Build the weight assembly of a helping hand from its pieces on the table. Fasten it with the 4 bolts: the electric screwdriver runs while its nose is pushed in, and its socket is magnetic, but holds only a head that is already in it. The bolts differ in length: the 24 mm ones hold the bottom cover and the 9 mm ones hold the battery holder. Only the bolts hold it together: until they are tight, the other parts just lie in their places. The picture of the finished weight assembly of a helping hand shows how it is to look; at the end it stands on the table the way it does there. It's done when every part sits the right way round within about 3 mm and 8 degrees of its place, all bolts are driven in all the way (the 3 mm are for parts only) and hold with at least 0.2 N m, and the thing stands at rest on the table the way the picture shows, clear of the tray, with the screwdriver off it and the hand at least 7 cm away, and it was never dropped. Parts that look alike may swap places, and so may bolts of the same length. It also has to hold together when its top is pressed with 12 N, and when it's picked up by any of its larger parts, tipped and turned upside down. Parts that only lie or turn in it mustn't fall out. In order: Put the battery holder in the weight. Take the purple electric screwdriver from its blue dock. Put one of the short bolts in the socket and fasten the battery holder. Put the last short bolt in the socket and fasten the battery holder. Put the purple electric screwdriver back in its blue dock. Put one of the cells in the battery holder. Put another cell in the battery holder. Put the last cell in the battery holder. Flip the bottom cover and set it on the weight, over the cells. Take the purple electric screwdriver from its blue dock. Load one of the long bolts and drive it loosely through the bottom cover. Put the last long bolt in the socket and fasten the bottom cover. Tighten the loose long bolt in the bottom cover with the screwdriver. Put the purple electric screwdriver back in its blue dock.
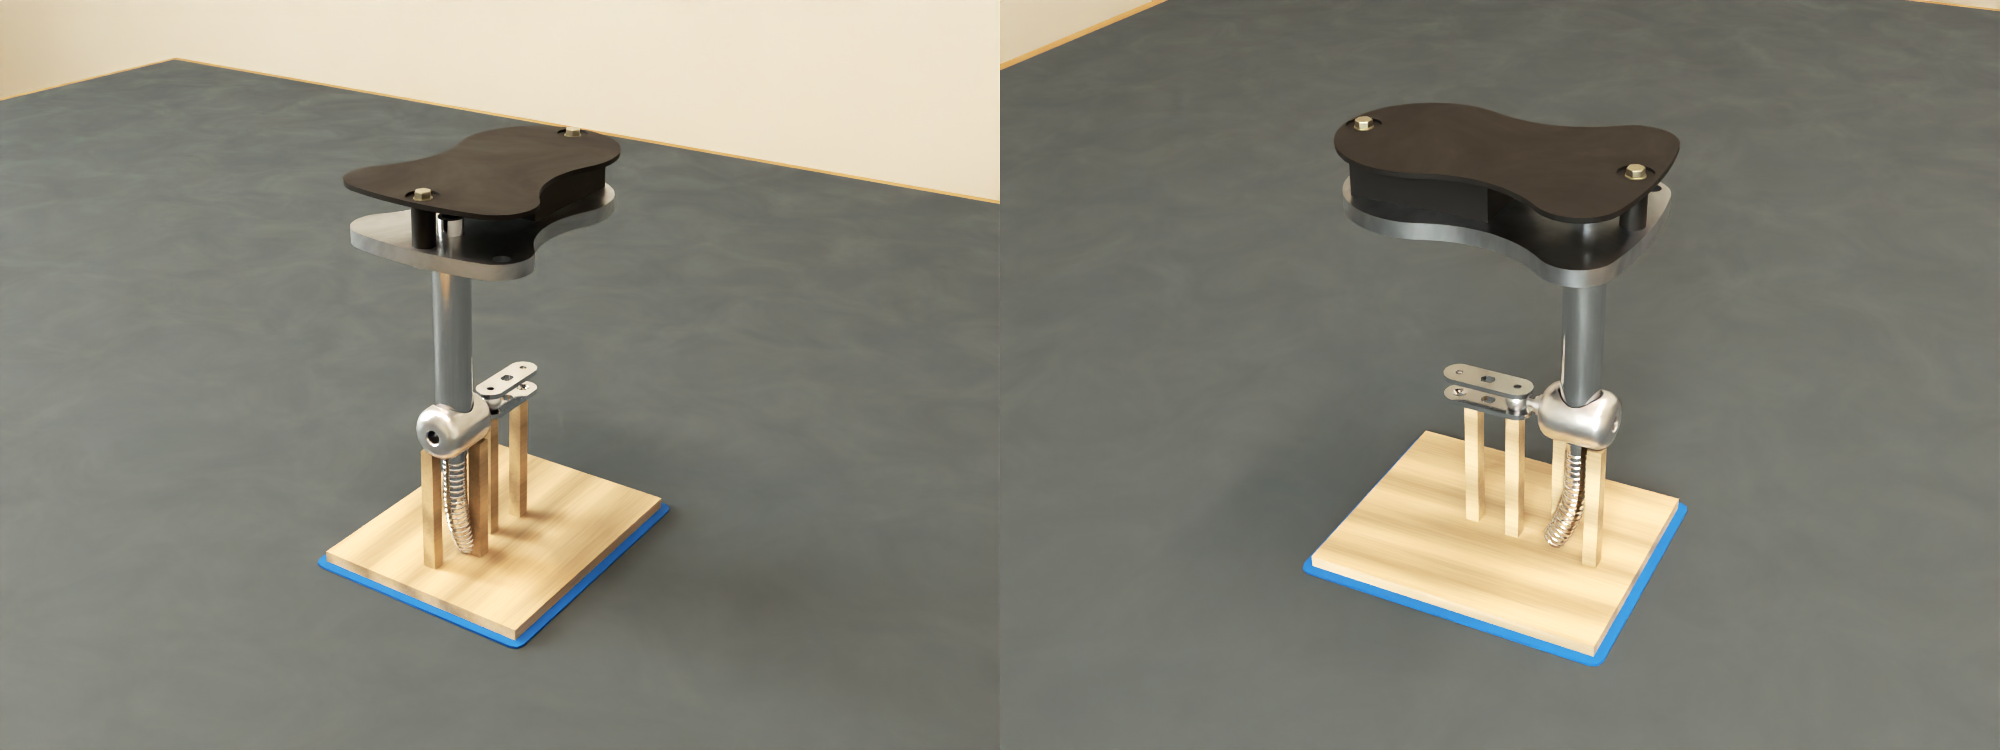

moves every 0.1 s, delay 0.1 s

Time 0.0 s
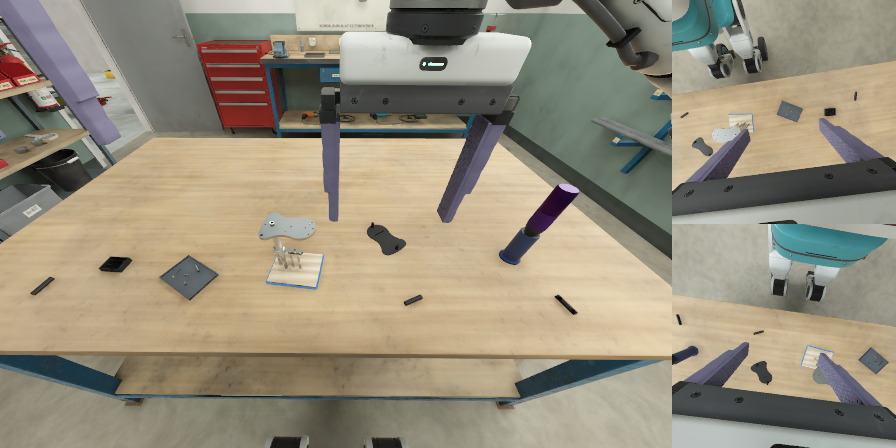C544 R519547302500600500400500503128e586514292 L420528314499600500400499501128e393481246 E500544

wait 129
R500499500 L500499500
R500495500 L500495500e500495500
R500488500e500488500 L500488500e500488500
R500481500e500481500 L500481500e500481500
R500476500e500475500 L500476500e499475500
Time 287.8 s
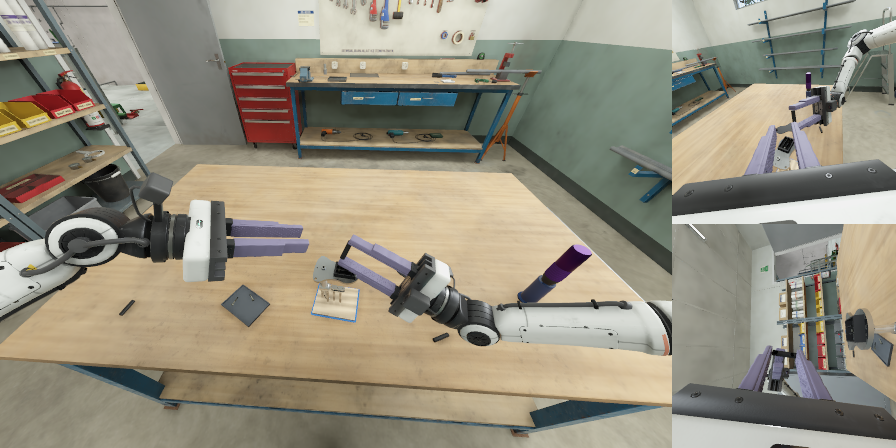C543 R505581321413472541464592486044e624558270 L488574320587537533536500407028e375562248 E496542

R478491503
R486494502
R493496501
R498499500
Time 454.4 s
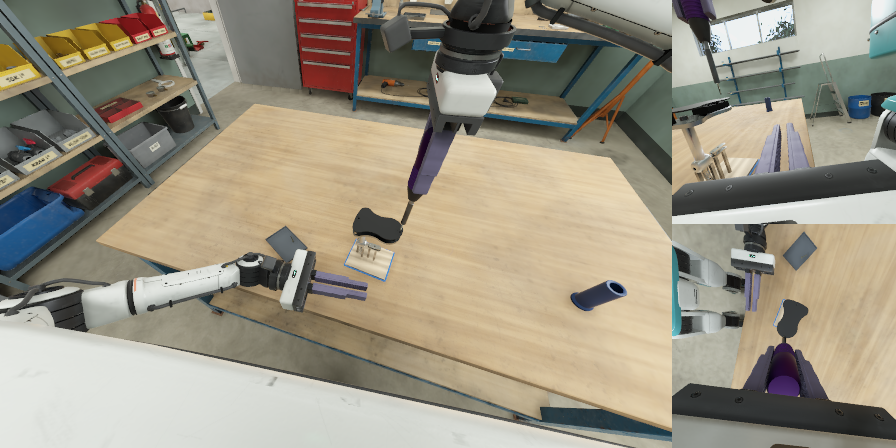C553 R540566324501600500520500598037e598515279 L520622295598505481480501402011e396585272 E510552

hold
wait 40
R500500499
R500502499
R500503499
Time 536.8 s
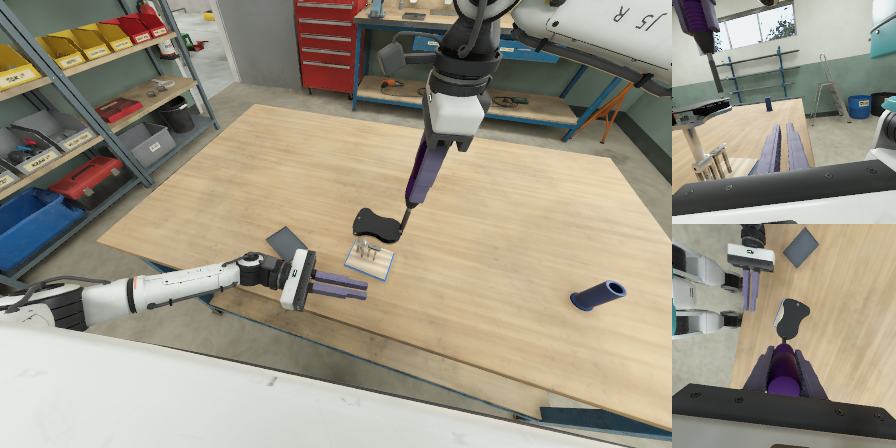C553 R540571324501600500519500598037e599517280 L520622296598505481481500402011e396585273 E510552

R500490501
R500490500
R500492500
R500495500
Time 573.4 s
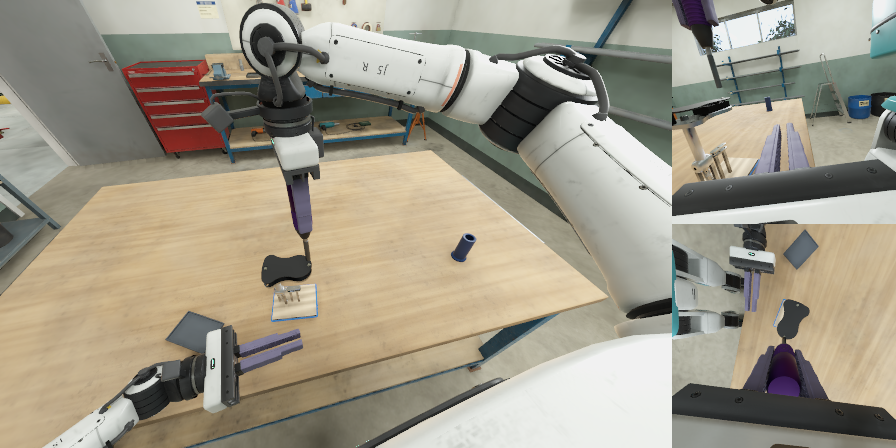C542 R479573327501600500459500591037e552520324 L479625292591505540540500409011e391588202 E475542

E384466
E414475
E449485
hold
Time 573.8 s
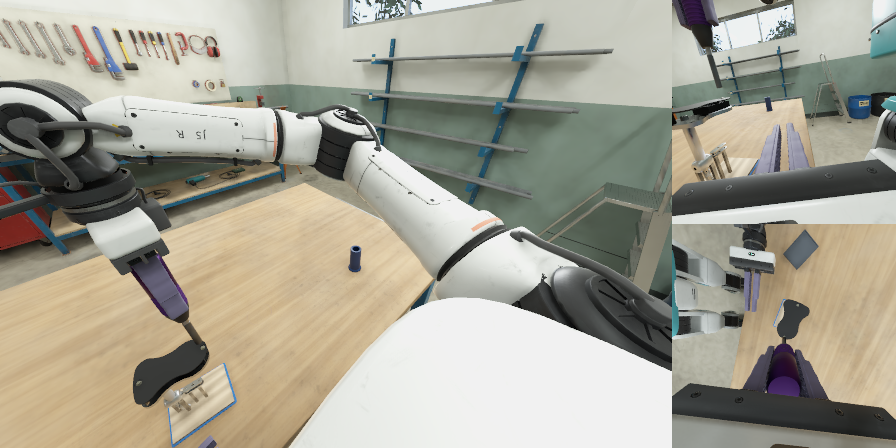C534 R435577303501600501421500562037e501523335 L452629272562505579579500438011e416592151 E447534

hold
hold
hold
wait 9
R502498503
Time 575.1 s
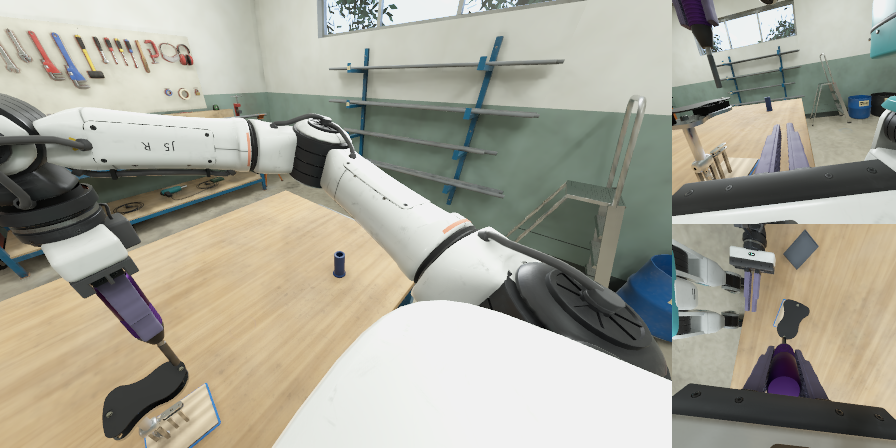C534 R432577299501600501418500558037e496524334 L450629270558505582582500442011e420592147 E444533

R505497507
R510496514e513496508
R515496521
R520497528
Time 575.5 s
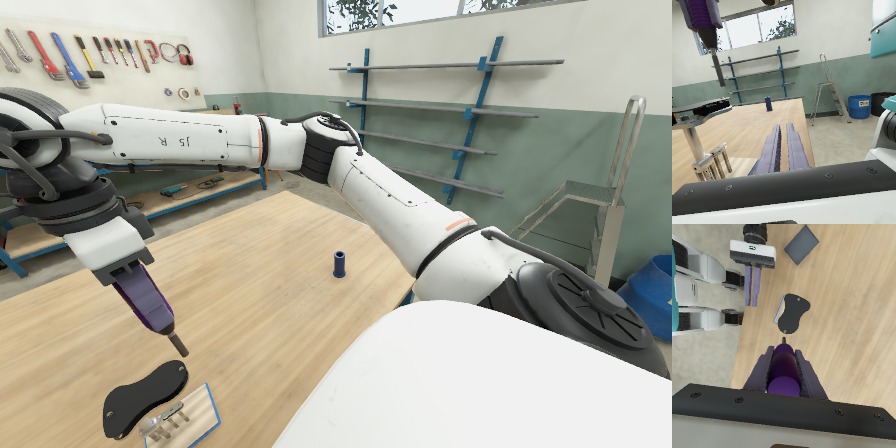C534 R435576304501600501418500557037e499523336 L450629270558505582582500442011e420592147 E444533

R526499534
R528501538
R529502538
R528503538
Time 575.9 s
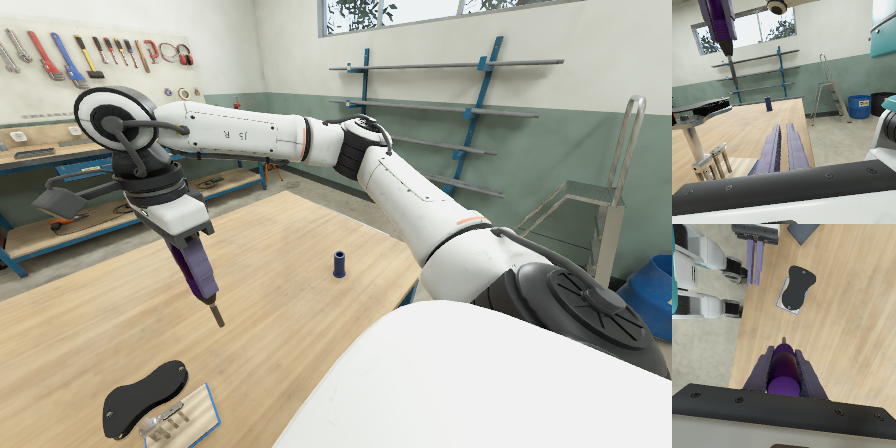C534 R446577319500600500418500558037e512525344 L450629270558505582582500442011e420592147 E444533

R528504539
R528506539
R529507539
R529507540e534505504
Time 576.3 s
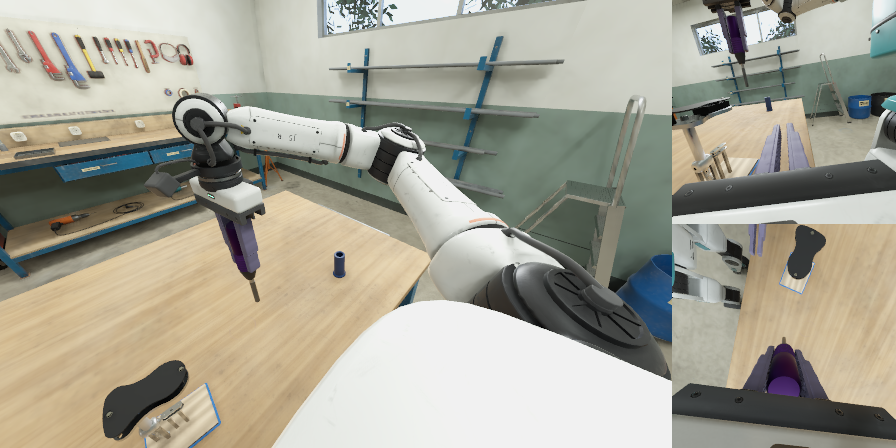C534 R459579336500600500418500557037e528529349 L450629270558505582582500442011e420592147 E444533

R528506540 Le498498501
R527506539
R528507539
R529509539
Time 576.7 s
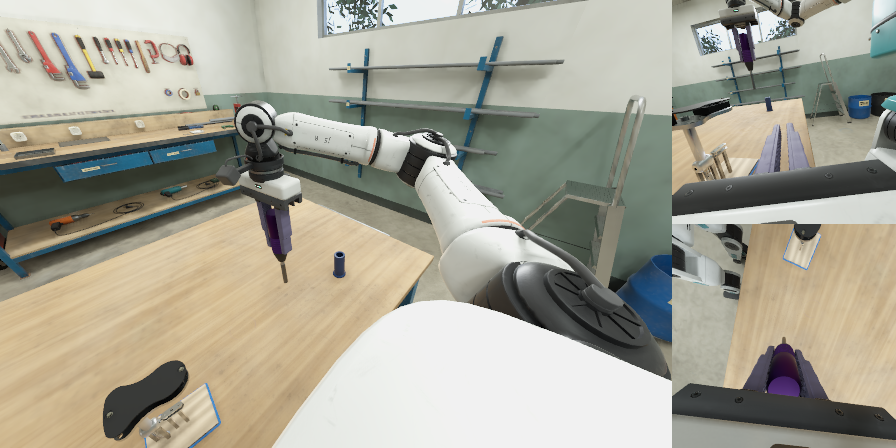C534 R471583354501600500418500557037e543532350 L450629270557505582582500442011e419592147 E444533

R529508539
R528508539
R528508538
R528508538
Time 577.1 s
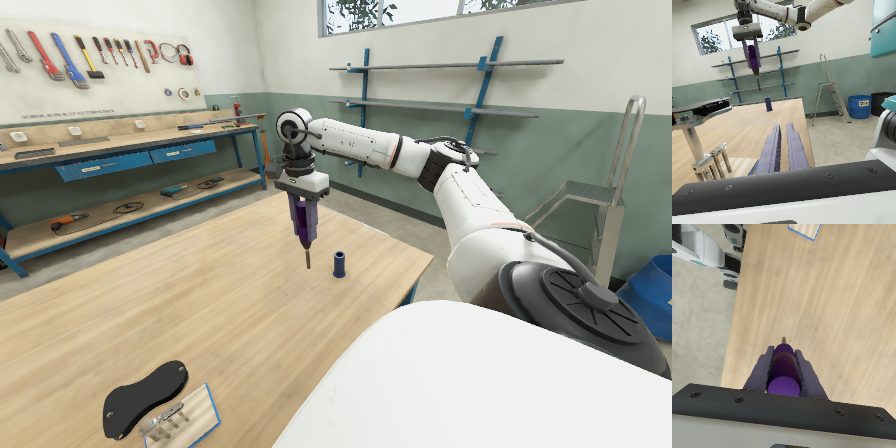C534 R484588371501600500418500557037e553535350 L450629270558505582582500442011e420592147 E444533

R528508539
R528508539
R527507538
R524506533
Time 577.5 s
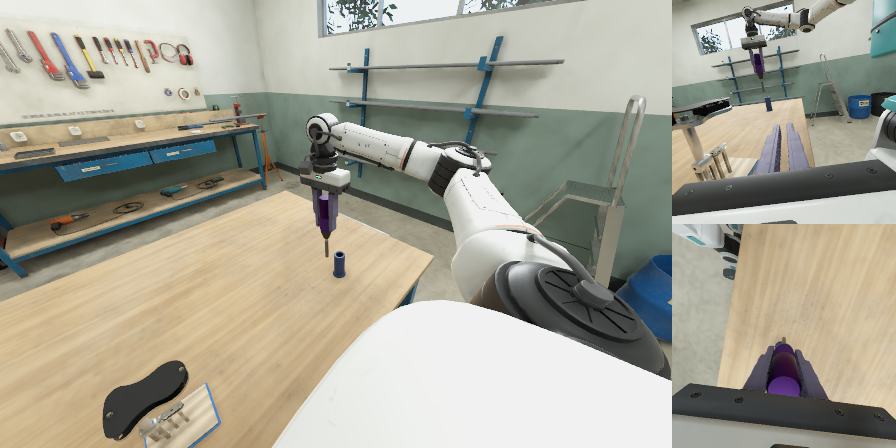C534 R497592388501600500418501557037e559537348 L450629270558505582582500442011e420592147 E444533

R520505527
R514503520
R509501513
R505500506
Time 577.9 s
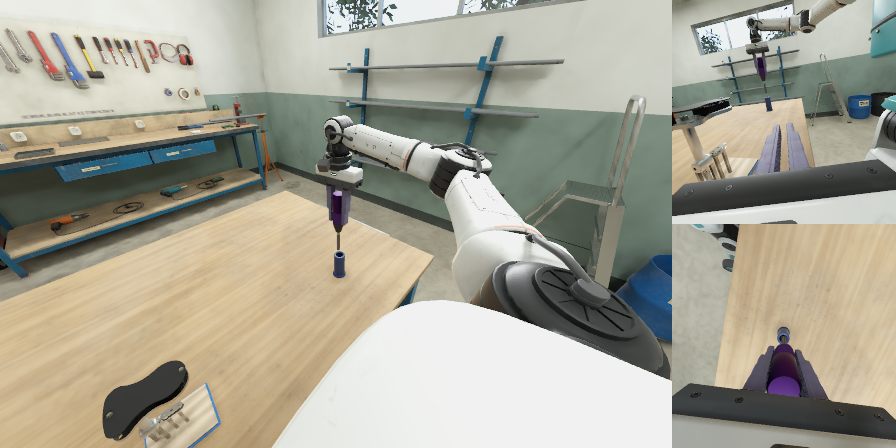C534 R505594399501600500418500557037e559538348 L450629270558505582582500442011e419592147 E444533

hold
hold
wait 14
R500500500
R500502500
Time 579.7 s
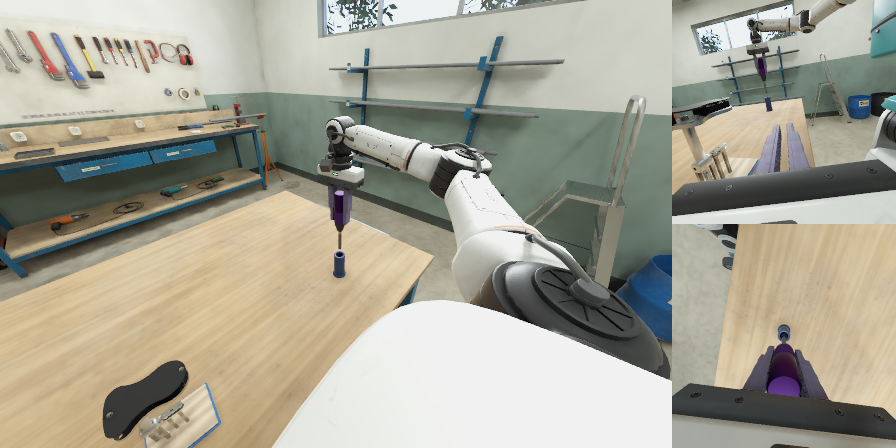C534 R506595400501600501418500558037e559538348 L450629270558505582582500442011e420592147 E444533

R500506500
R500509499
R500511499
R500513499
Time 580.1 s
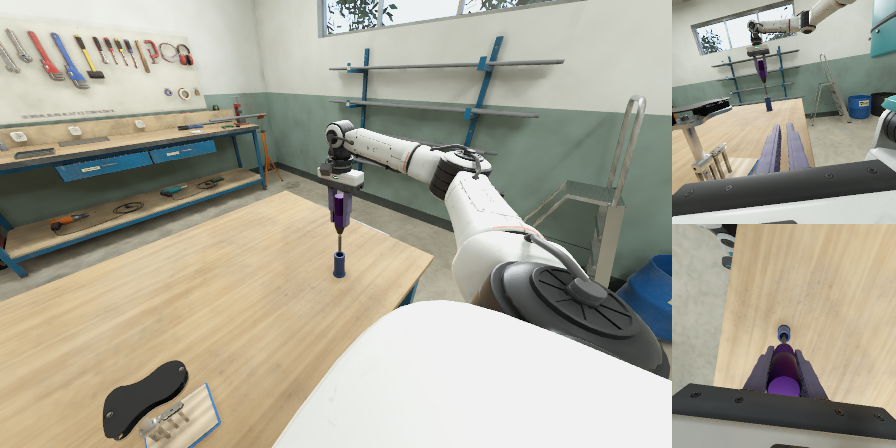C534 R506598400501600501418500558037e560539348 L450629270558505582582500442011e420592147 E444533

R500516500
R500519500
R500523500
R500525500e501502500
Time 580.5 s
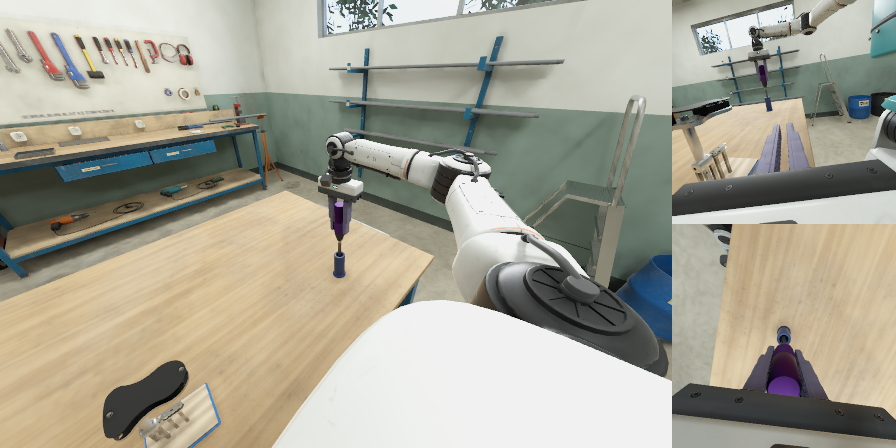C534 R506605400501600501418501557037e560541348 L450629270558505582582500442011e420592147 E444533

R500525500
R500521500
R500515499
R500509499
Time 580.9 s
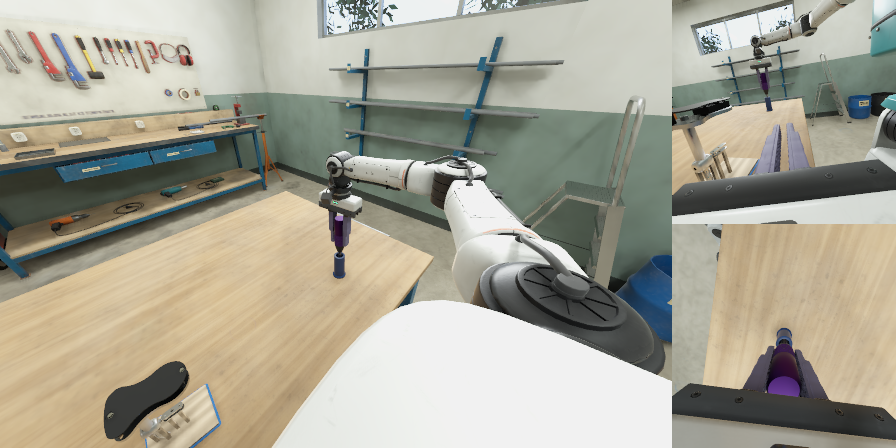C534 R506617400501600501418501558037e560543348 L450630270558505582582500442011e420592147 E444533

R500506500
R500506500
R500506500
R500505500
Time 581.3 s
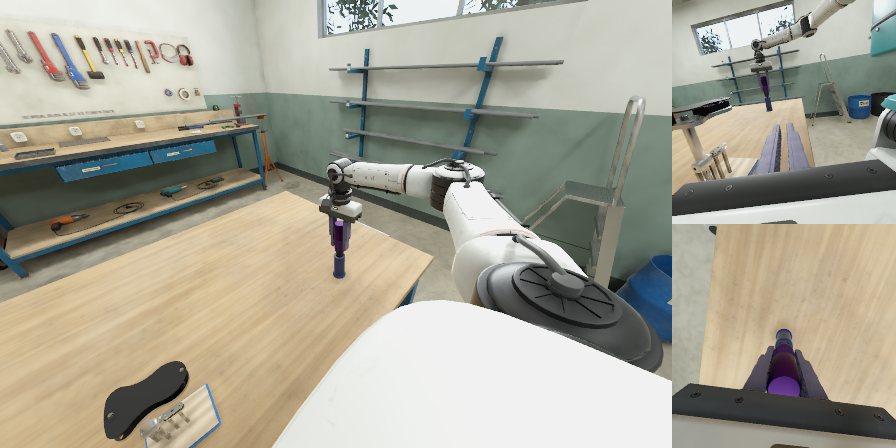C534 R506622400501600501418500558037e560544348 L450630270558505582582500442011e420592147 E444533

R500503500
R500501500
hold
hold
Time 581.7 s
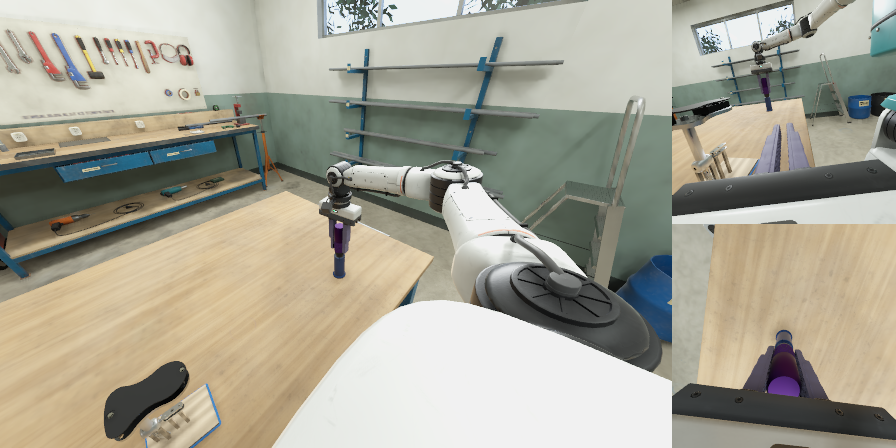C534 R506623400501600501418501557037e559545349 L450630270558505582582500442011e420592147 E444533

hold
hold
hold
hold
R500501500500500500524
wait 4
R501500500
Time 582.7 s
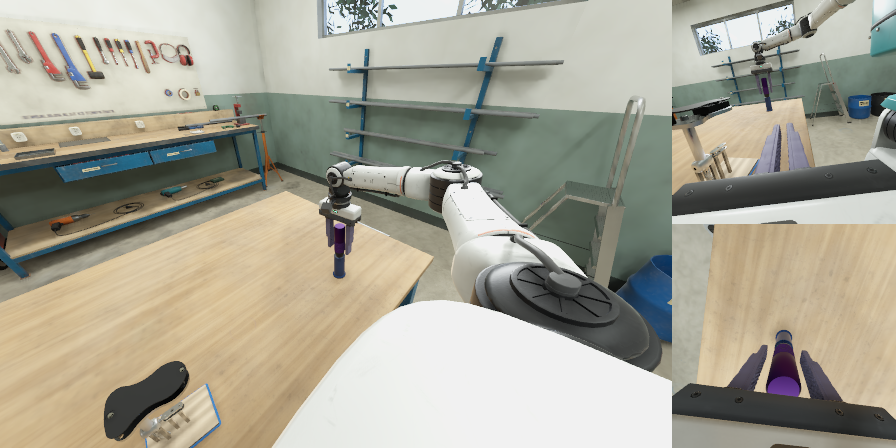C534 R506624400501600501418500557061e559545349 L450630270558505582582500442011e420592147 E444533

hold
R500496500
R500491500
R500482500
R501473500
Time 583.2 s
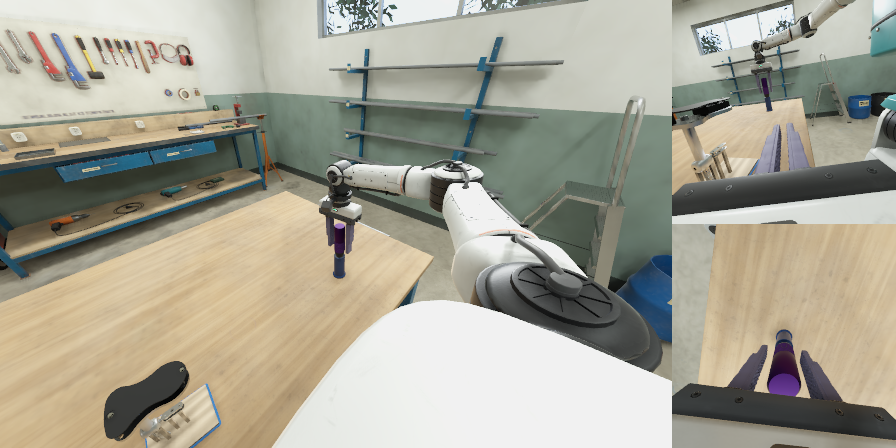C534 R506622400501600501418501557061e560544348 L450630270558505582582500442011e420592147 E444533

R500467500
R500464500
R500464500
R500467500
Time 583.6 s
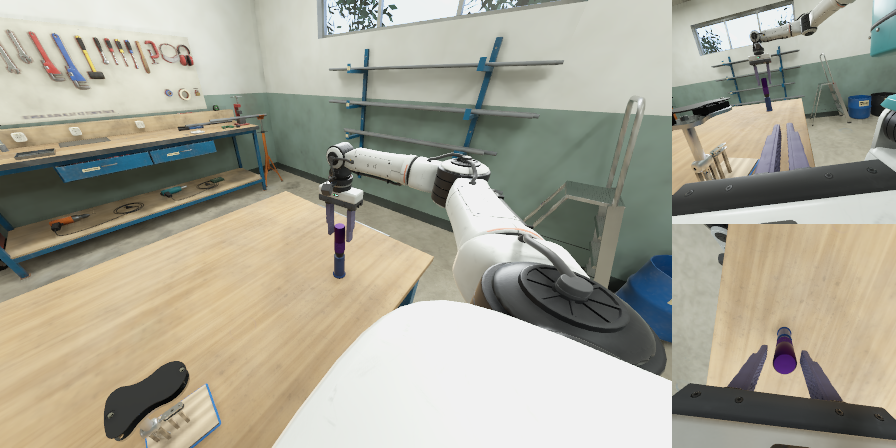C533 R506608400501600501418500557061e561542348 L450630270558505582582500442011e420592147 E444533

R499474500
R500483500
R500491500
hold
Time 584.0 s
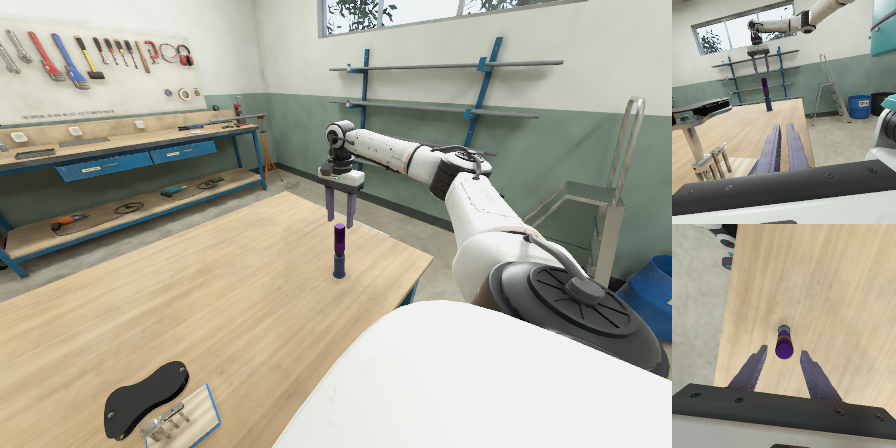C533 R506596400501600501418500558061e560539348 L450630270558505582582500442011e420592147 E444533

hold
hold
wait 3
L500500498500500500529
L502498494
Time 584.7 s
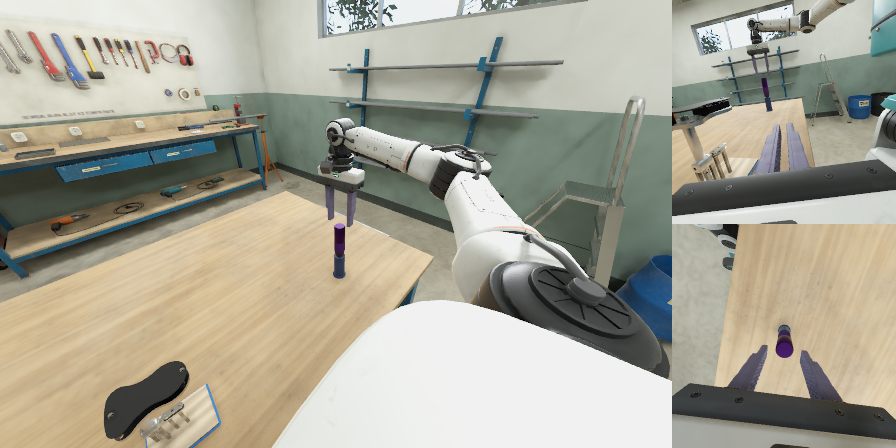C534 R506596400501600500418501558061e560539348 L450630270558505582582500442011e420592147 E444533

L503496487
L504494476
L506492469
L507492466
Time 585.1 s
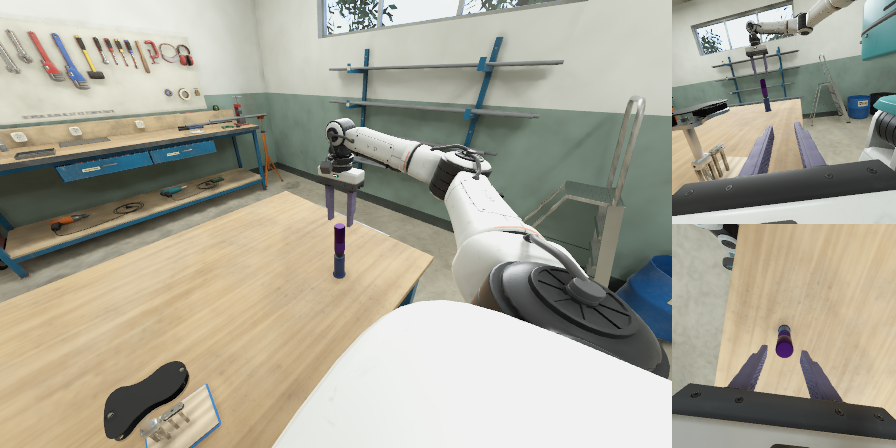C534 R506596400501600500418501558061e560539348 L451628264557505582582500443040e421589141 E444533

L506492469
L505494477
L503497486
L501499494
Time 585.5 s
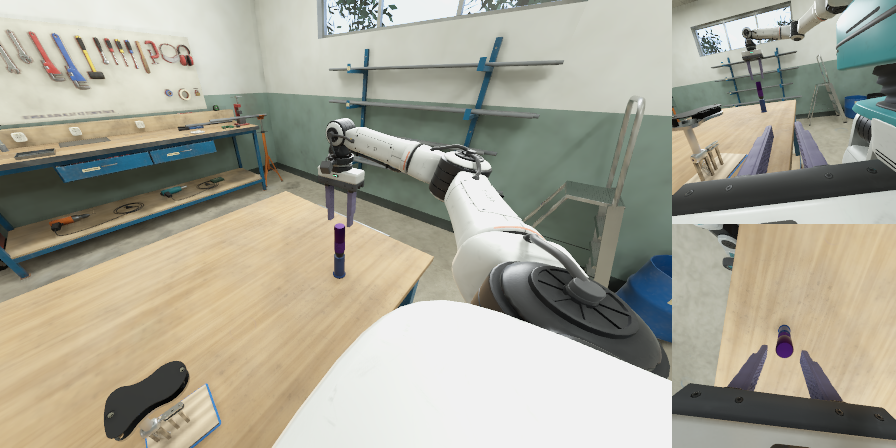C533 R506596400501600500418500558061e560539349 L453625251557506582582500443040e423583130 E444533

hold
hold
hold
E502501
E517506
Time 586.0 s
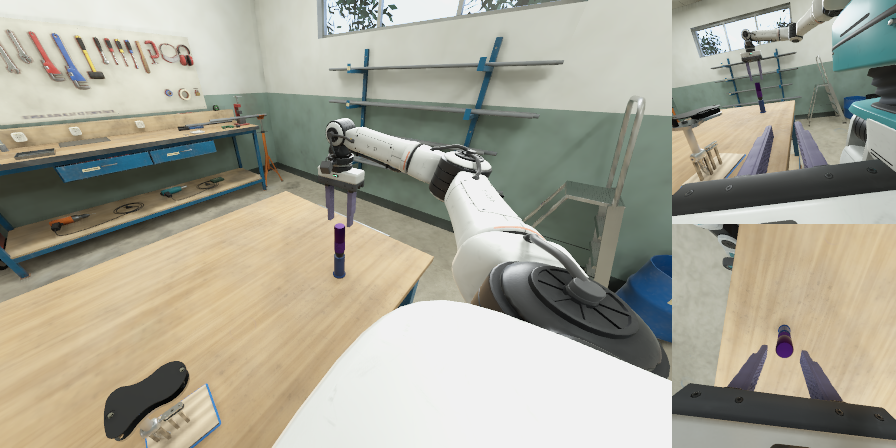C534 R506596400501600500418501558061e560539348 L454625249558505582582500442040e423582129 E444533

E545514
E579525
E608534
E626540
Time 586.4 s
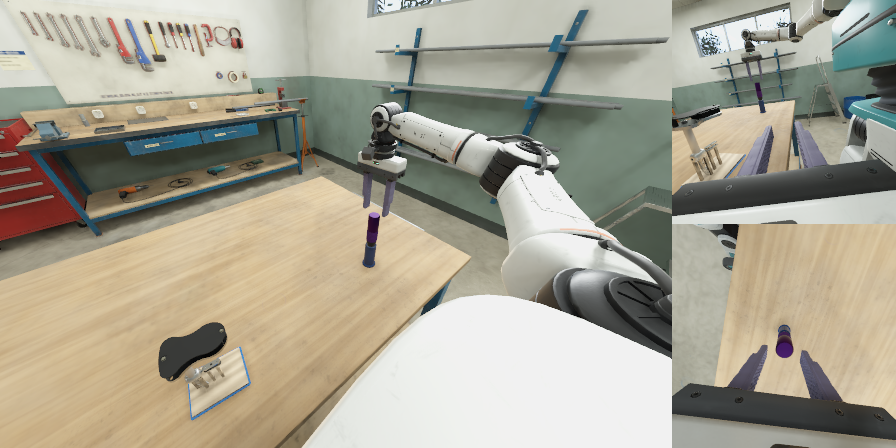C537 R544594396501600500433500574061e585537334 L460623260574505567567500426040e404580150 E457537

E630541
E618537
E593529
E557518
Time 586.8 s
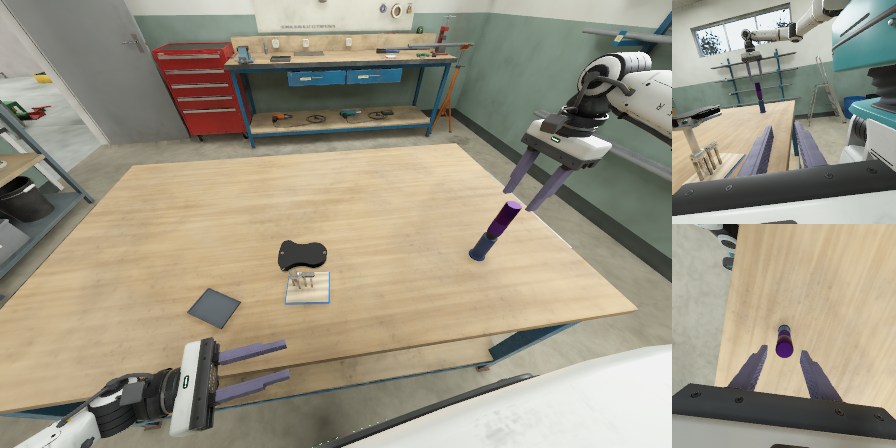C547 R626590351501600500481501598061e628534277 L483620279598505519519500402040e378576214 E488547

hold
hold
hold
hold
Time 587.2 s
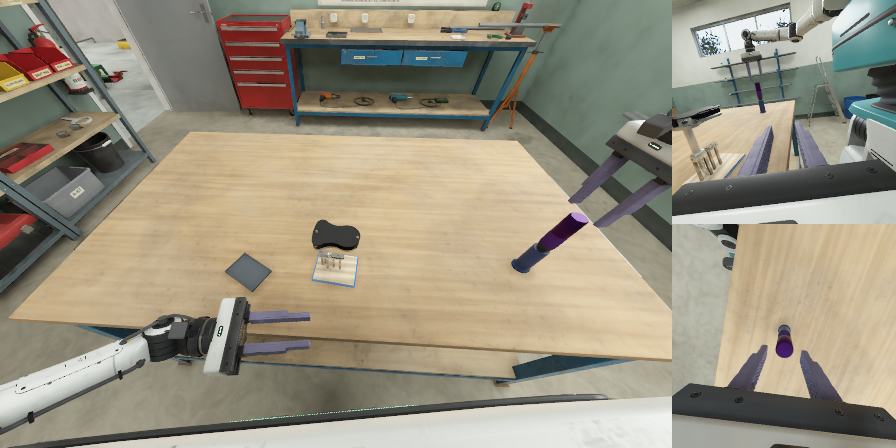C550 R642589333501600500495501600061e634533259 L490619282600505505505500400040e377576232 E496549

hold
hold
hold
hold
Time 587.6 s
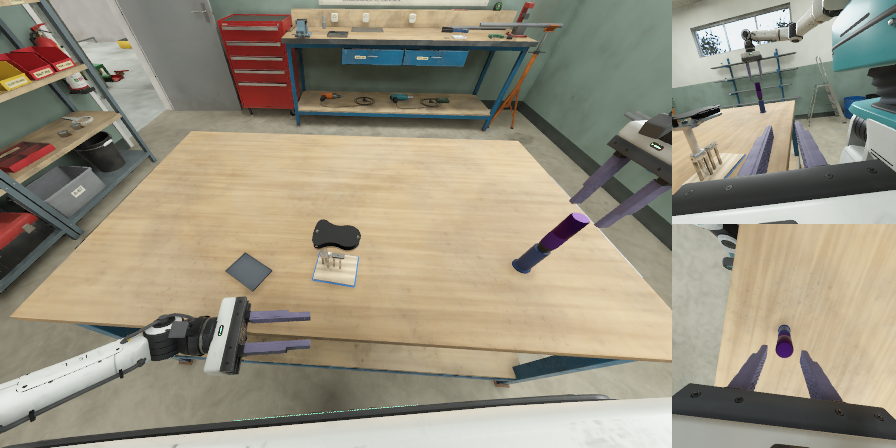C550 R642589333501600500495501600061e634533259 L490619282600505505505500400040e377576232 E496549

hold
hold
hold
hold
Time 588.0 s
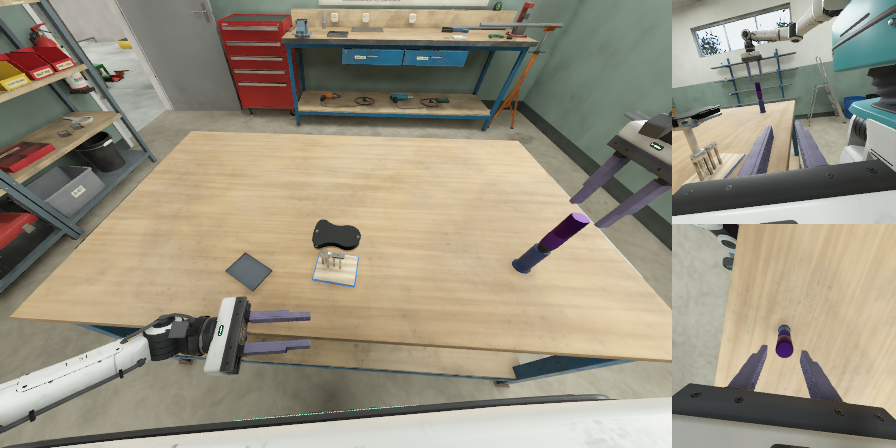C550 R642589333501600500495501600061e634533259 L490619282600505505505500400040e377576232 E496549

done
